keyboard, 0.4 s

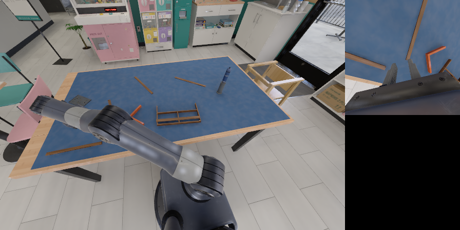R -457 553 365, 18 94 29, 45 -34 82, 32. Base. Camera 687, 0 80 60, 100 0 0

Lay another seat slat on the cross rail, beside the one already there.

> a10 f10 s12 k2 q4 j1
